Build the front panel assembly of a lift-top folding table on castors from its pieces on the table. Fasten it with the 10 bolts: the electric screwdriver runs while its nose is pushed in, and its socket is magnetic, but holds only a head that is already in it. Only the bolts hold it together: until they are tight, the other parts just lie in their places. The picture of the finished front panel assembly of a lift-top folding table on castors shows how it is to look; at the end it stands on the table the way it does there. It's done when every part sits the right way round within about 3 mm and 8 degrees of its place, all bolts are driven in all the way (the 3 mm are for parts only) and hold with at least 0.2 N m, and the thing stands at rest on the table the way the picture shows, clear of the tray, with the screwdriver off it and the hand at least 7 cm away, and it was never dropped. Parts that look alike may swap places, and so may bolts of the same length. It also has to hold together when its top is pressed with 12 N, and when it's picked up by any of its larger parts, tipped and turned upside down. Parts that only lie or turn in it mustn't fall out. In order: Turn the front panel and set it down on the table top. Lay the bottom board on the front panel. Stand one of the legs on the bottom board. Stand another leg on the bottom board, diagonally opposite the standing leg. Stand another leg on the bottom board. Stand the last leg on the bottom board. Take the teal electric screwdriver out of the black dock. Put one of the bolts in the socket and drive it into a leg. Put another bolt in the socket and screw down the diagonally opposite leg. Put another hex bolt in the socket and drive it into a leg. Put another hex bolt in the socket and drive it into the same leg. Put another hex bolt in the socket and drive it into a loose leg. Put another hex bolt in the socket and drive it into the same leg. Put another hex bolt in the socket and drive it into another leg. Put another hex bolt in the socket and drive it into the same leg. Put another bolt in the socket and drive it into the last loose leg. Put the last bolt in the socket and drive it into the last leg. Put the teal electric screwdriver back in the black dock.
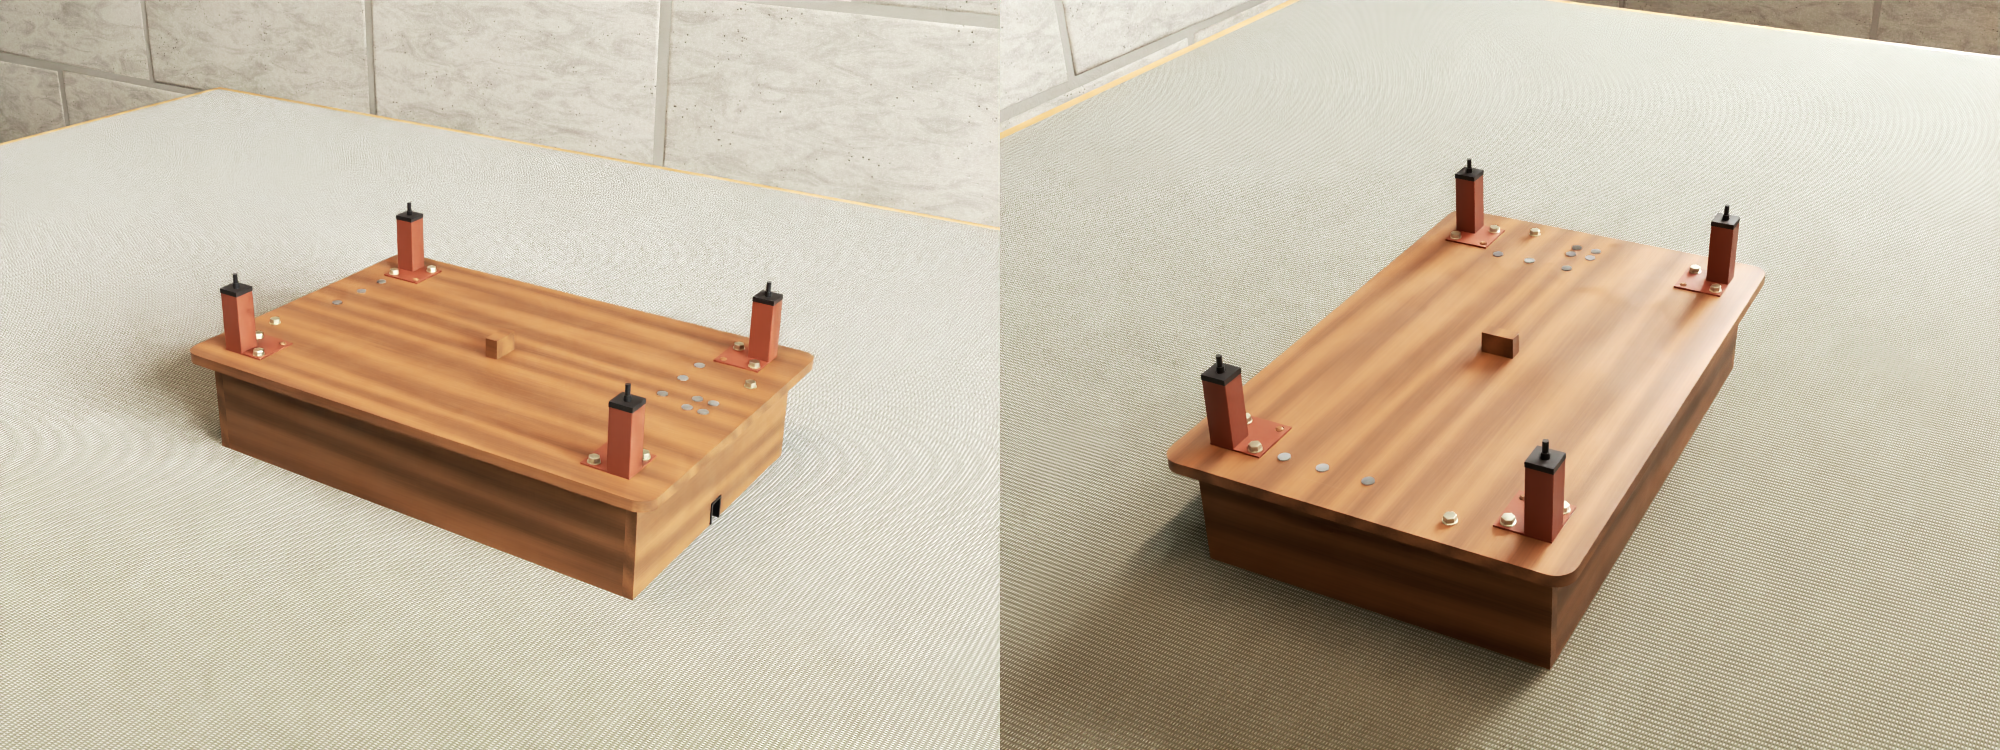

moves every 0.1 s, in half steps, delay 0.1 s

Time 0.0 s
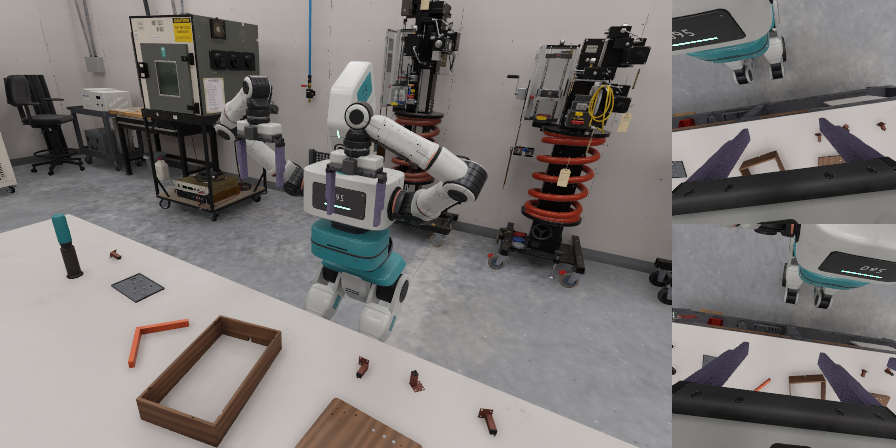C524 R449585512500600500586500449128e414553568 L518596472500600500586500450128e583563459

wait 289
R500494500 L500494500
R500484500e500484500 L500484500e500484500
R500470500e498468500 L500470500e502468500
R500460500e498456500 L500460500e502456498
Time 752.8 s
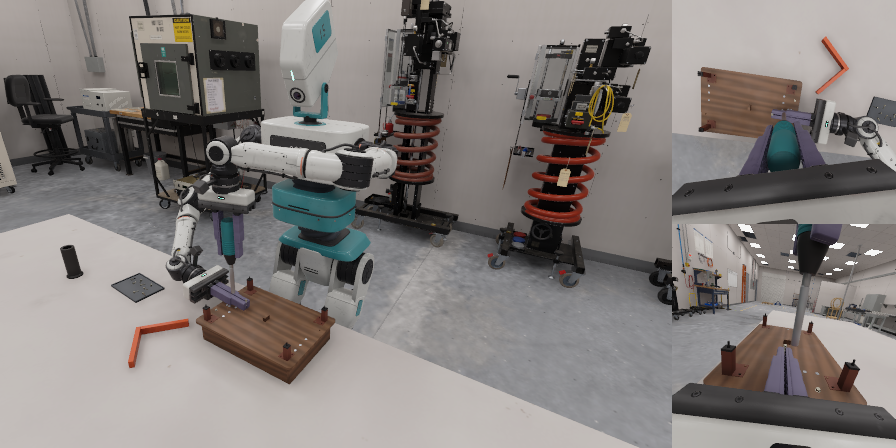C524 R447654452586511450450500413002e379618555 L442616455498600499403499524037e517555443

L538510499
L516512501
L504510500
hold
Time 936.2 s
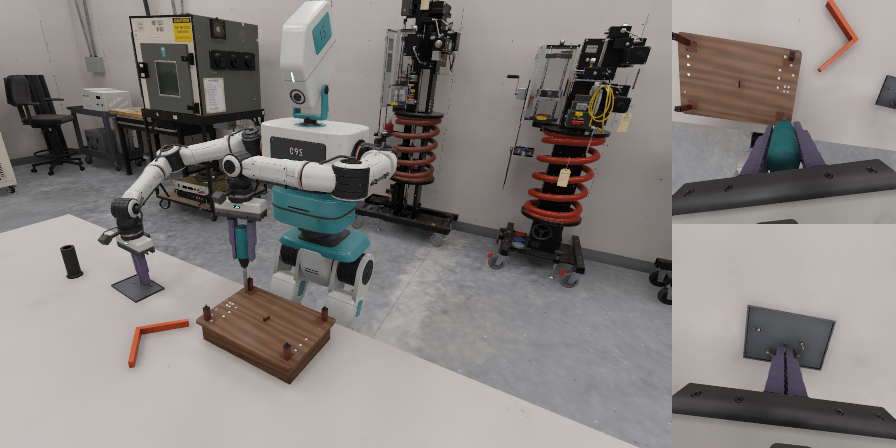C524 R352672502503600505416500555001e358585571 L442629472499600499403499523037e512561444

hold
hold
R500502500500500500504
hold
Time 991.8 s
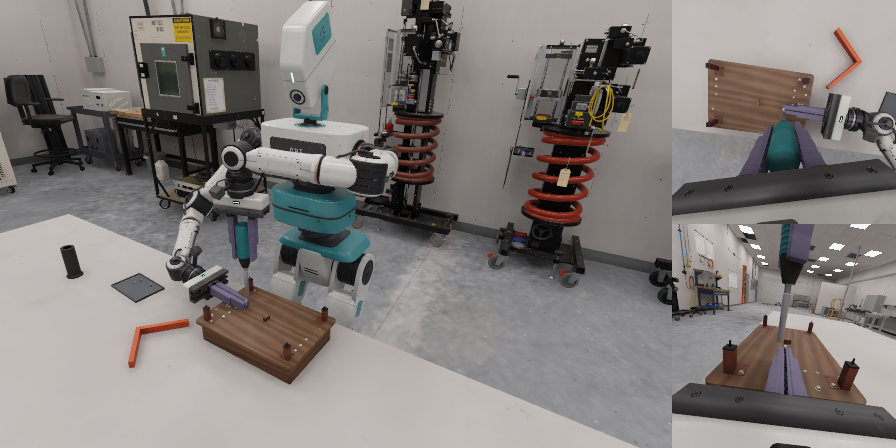C524 R447654453586511451450500413002e382623557 L447619455499600500403500523037e521557442

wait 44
L498500496
L497504492
L497506488
L499508484
L499510486
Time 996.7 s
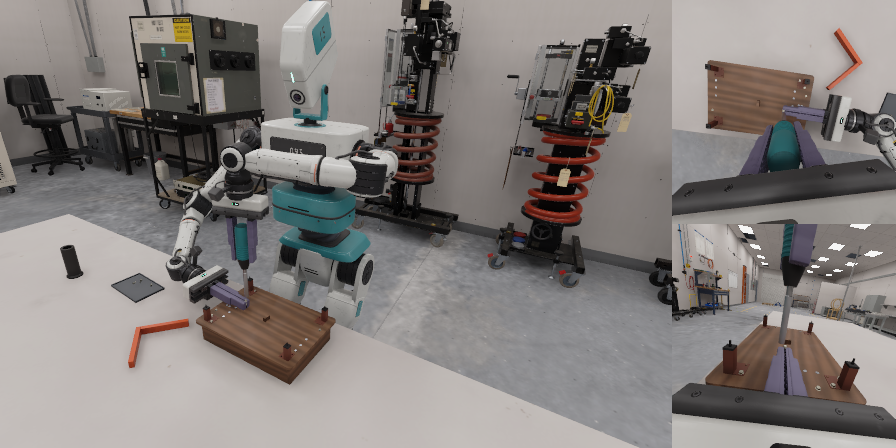C524 R447654453586511451450500413002e382623557 L447620454500600500403500524037e521558442

L499512492
L498510494
L498514496
L500514496
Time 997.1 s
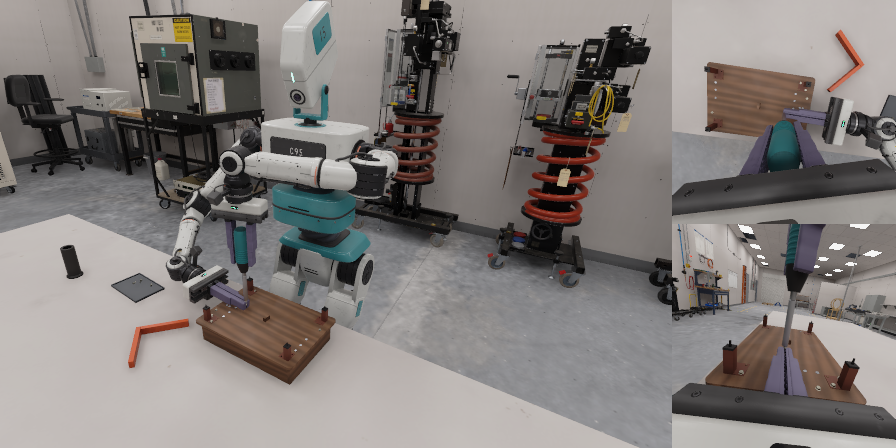C524 R447654453586511450450500413002e382623557 L446622453499600500403499523037e521559442

hold
hold
L500504498
L500502498
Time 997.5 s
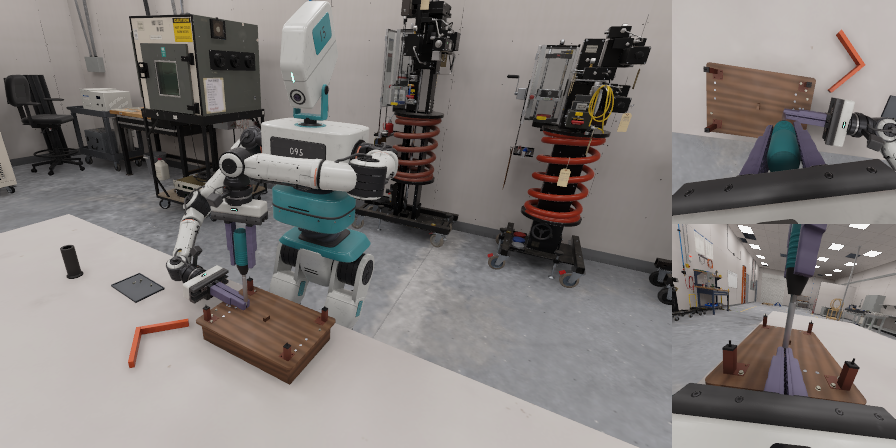C524 R447654453586511450450500413002e382623557 L446623452500600500403500523037e521559442

R500524500505500508504 L500500498
hold
L500502498
hold
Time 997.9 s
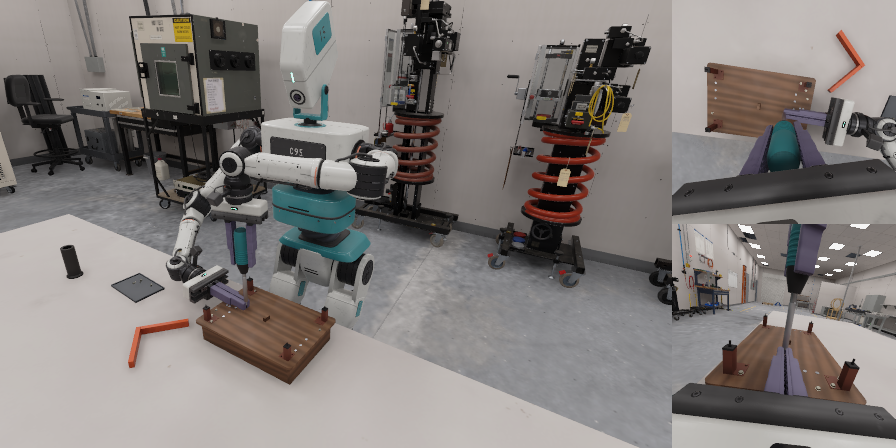C524 R447654453586511450450499413002e382623557 L447622452499600499403500523037e521559442

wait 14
R498524500504500506514
R498524500504500506511
hold
R500524500504502506500
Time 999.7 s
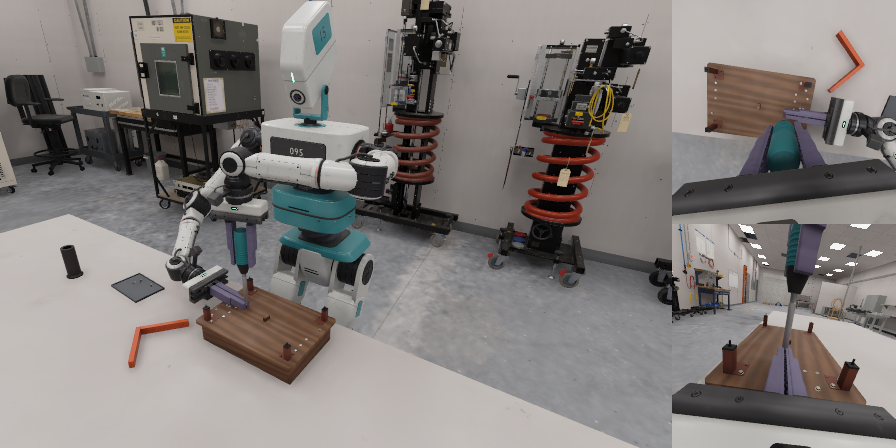C524 R447654453586511451451499413002e382623557 L447622452499600499403500523037e521559442

hold
hold
R496524504
hold
hold
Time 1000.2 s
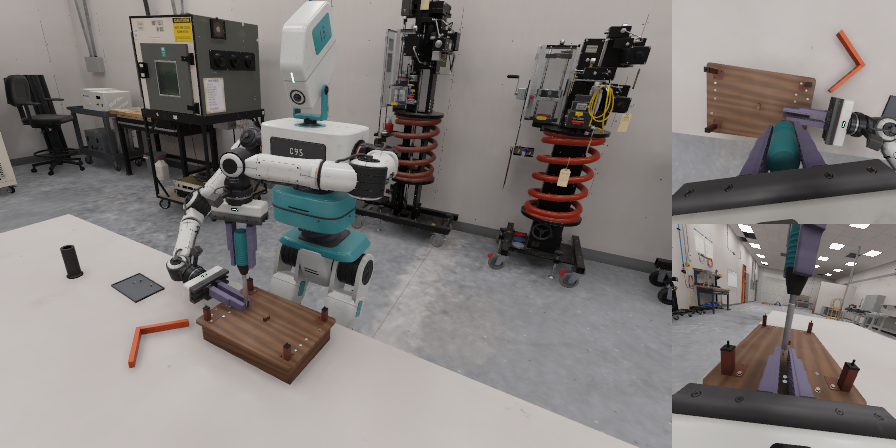C524 R447654452586511450450499413013e382623557 L447622452499600500403500523037e521559442

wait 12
R496522504 L500496500
R496518504 L500490500
R496512504 L502482498
R494504504 L504474496
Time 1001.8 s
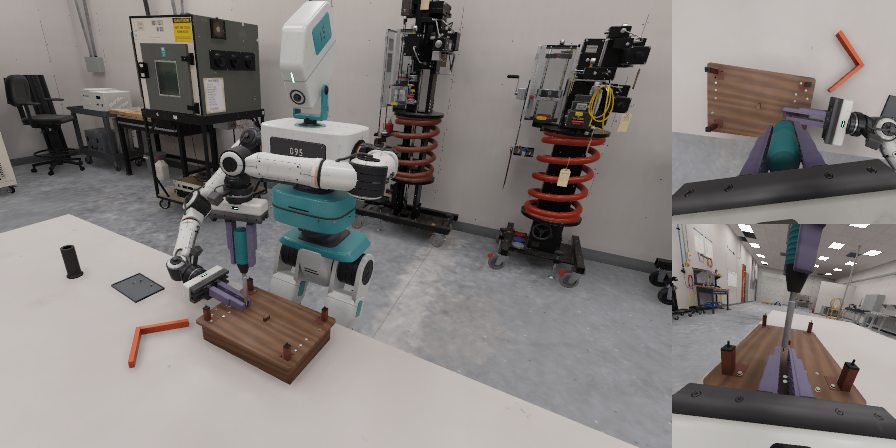C524 R447654452586512450450500413013e382623557 L447621453499600500403499523037e521559442

R491498507 L515474493
R487492509 L533482489
R475488514 L549490484
R458490524 L558496479
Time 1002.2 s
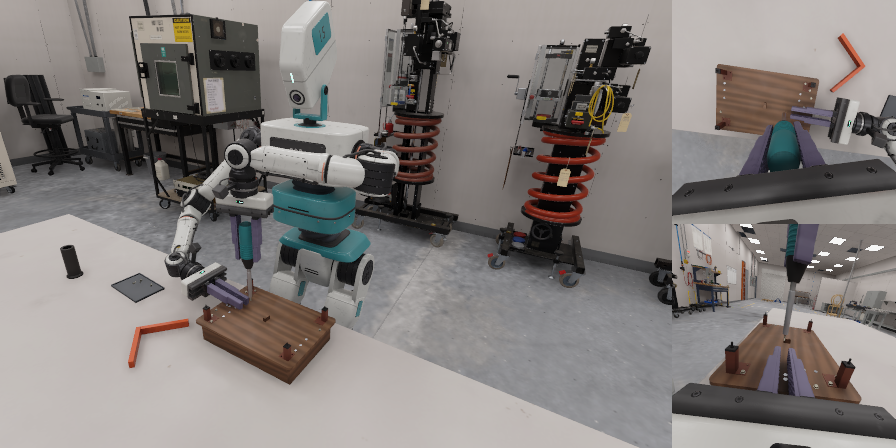C524 R445653454586514450450500414013e380622558 L452617450499600500403499523037e525557441

R440492533 L560500479
R427492540502500500500 L562504479
R417494545510498503500 L562504479
R416500549521496506497 L563504481
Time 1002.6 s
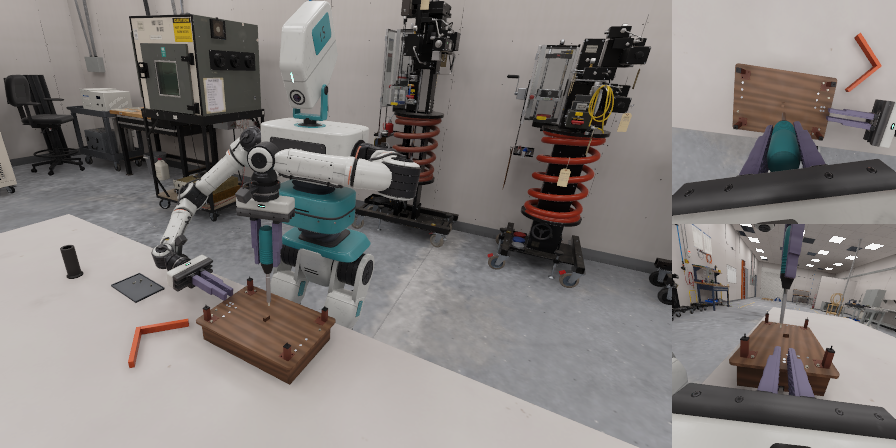C524 R428651463585517451450502413013e373616567 L467618445499600500403499523037e542558440

R414508549535498511506 L560502479
R414520549552498518500 L560502477
R412524547562498525500e459424491 L560502479
R410528548567502529500 L562504479
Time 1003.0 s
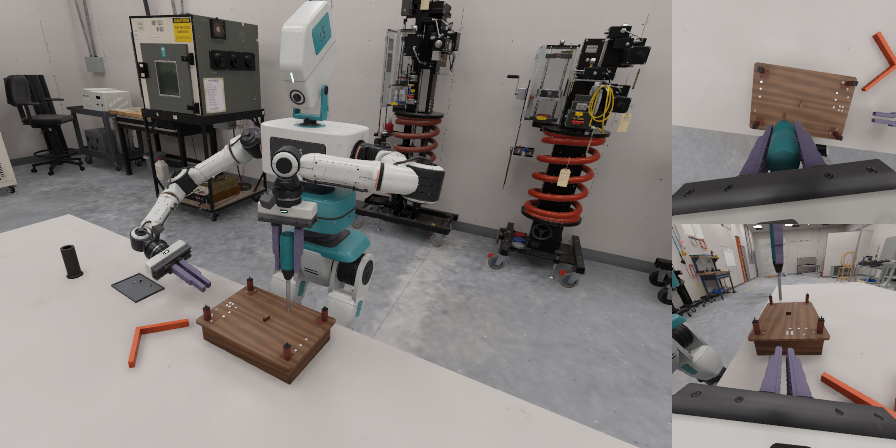C524 R409654474582543463449527418009e364602570 L480618440499600500403499523037e556560442

R410526550569508532500 L562504479
R408524552567512535500 L561504481
R406522552565516537500 L551506488
R404524554562518541500 L542508497
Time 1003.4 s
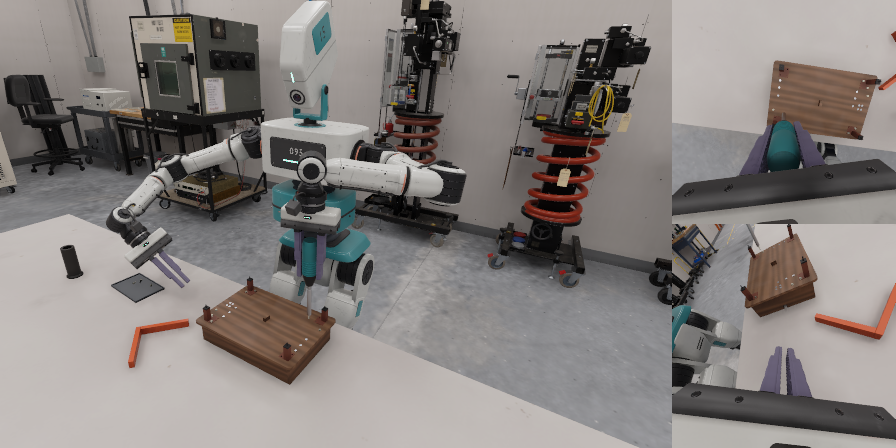C524 R392659484568571483436547439009e360592567 L492620436499600500403499523037e566561444

R404522554558520545500 L531512506
R404518552556524548500 L521512512
R404516550552526552500 L513510515
R402516550547526554500 L509506509
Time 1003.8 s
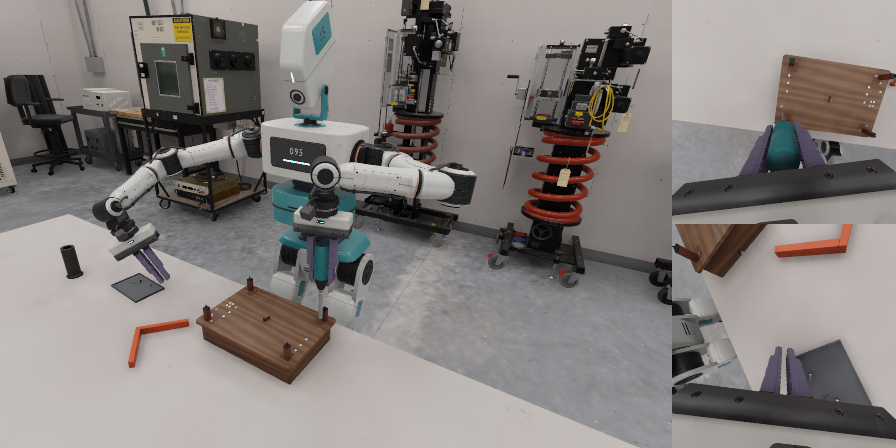C524 R370663495540591510413541473009e359585561 L498622438499600499403499523037e573563447

R409514546540524553500 L504502506
R419512541532522550500e506486469 L502500502
R438508531523516538500
R459506519514510527500
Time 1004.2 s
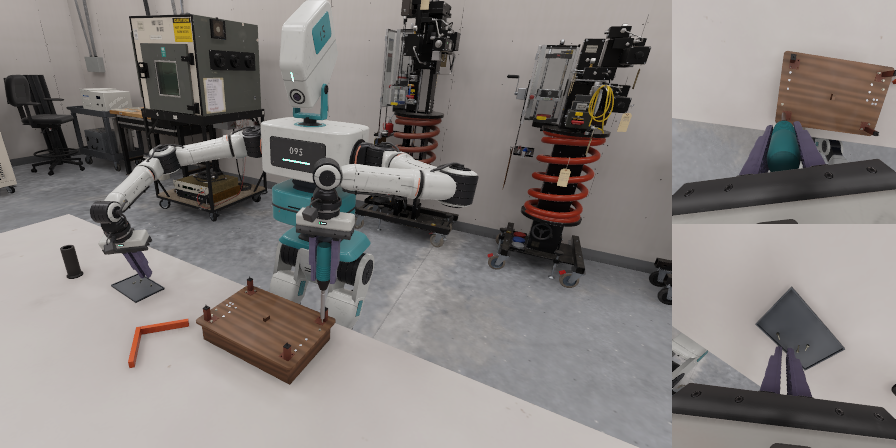C524 R350665506506594534400507500009e360580554 L499623439499600500403499523037e574563448

R479504510509504515500
hold
hold
hold
